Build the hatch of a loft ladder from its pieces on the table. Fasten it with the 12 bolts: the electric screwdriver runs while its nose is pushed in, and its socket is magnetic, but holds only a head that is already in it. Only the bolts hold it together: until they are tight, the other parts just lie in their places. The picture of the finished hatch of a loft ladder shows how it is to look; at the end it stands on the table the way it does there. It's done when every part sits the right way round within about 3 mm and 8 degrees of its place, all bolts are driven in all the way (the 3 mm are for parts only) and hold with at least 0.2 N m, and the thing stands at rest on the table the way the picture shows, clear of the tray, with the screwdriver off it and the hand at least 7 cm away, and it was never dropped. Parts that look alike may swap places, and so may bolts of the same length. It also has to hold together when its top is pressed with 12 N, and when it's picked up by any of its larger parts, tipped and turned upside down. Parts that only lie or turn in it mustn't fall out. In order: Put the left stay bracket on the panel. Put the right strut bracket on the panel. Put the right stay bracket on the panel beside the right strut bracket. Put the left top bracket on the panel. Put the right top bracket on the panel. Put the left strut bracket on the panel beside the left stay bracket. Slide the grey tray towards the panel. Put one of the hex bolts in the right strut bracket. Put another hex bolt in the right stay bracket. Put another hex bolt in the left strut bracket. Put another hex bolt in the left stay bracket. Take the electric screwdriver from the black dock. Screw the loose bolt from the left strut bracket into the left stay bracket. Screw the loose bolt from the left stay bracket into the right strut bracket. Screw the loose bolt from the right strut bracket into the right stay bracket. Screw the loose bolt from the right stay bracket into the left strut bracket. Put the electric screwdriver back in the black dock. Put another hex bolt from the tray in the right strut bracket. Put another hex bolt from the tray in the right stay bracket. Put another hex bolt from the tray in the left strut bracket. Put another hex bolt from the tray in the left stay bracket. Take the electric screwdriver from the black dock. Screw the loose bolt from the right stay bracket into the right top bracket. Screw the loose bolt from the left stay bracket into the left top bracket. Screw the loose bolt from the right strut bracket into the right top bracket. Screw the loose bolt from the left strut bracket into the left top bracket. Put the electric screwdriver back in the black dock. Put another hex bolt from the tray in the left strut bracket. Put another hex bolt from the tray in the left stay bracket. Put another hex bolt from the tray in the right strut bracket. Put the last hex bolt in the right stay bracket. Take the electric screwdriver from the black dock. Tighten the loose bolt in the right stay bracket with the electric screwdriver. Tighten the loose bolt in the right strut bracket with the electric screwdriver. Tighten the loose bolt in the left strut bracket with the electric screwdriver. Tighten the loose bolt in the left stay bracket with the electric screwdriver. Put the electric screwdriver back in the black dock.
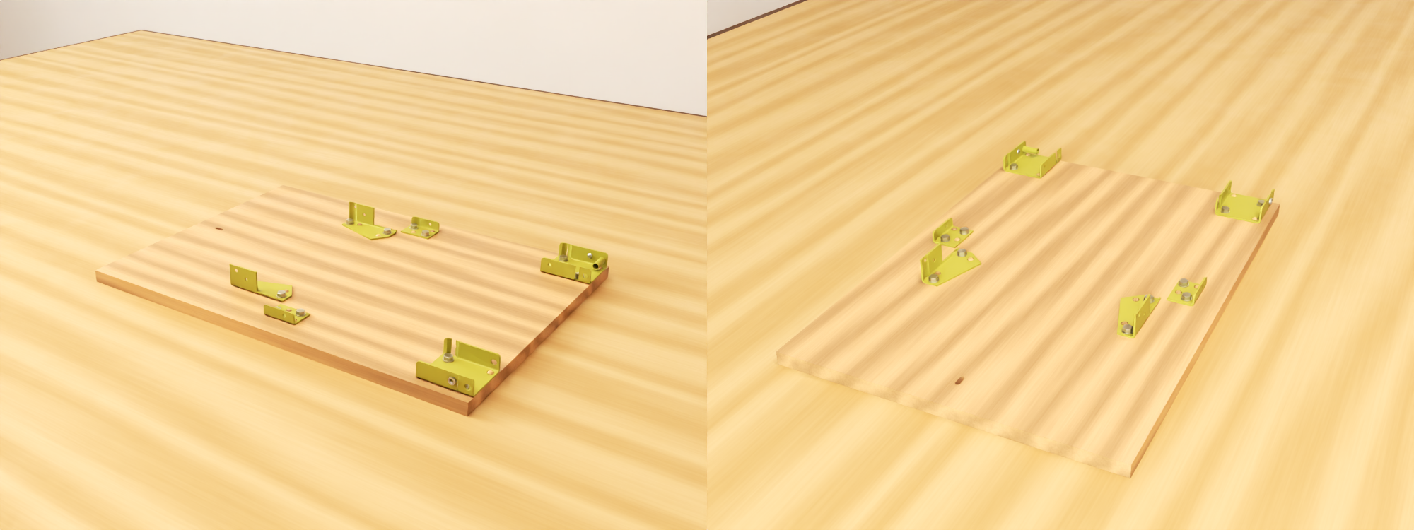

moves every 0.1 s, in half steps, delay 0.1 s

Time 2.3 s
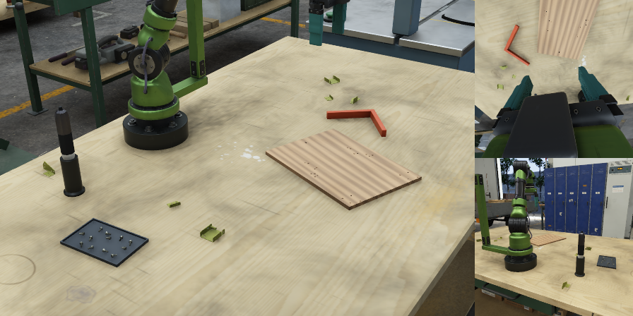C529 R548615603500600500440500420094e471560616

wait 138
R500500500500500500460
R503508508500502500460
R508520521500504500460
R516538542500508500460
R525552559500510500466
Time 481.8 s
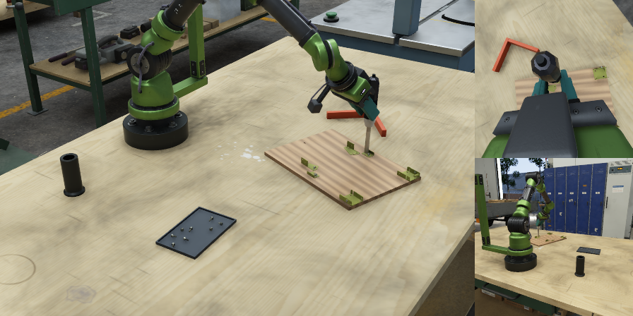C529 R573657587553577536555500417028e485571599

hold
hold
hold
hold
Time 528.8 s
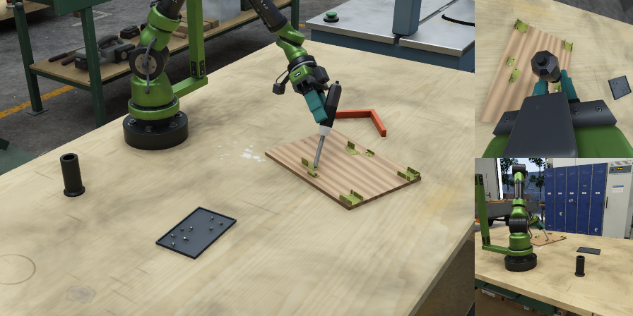C529 R546658581531564429445452432028e477563619

R503492503
R503490503500500500500
R503488503
R503486503
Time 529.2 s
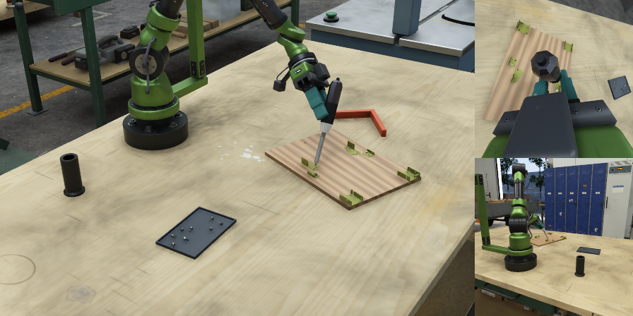C529 R547657582532564430445452432028e476562619

R503488506
R503490506
hold
hold
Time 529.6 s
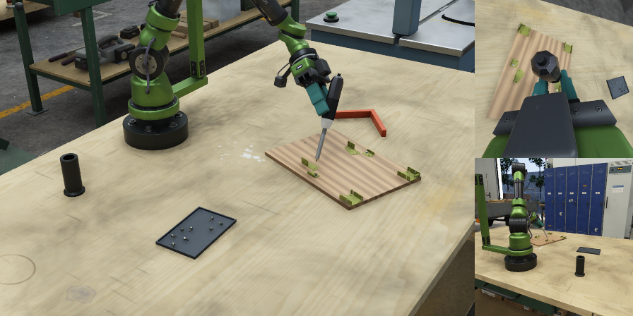C529 R548655583532564430445452432028e475562619

hold
hold
hold
hold
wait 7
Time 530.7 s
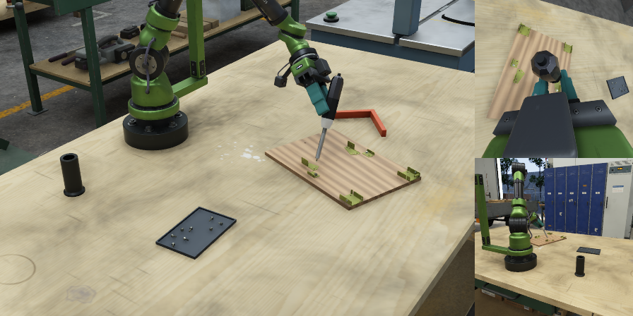C529 R548655583532564430445452432028e475562619

hold
hold
hold
hold
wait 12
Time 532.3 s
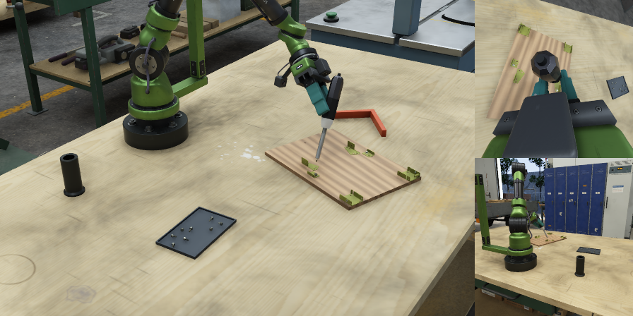C529 R548655583532564430445452432028e475562619

R497498497501502499500
R494496492504504496500
R491494483510508490500
R485492472514514483500
R478492463518518478500
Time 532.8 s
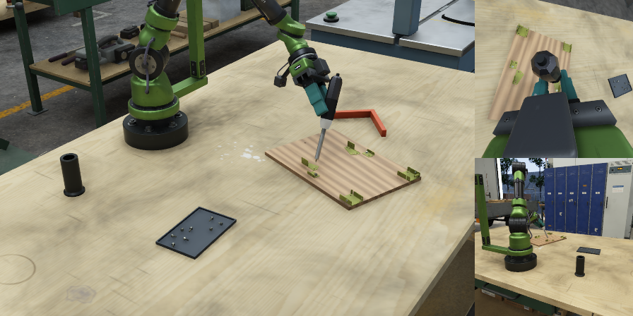C529 R546654581532565431441457432028e473561618

R473494458523520478500
R472494457526522478500
R473496456525522477500
R475500457523520478500
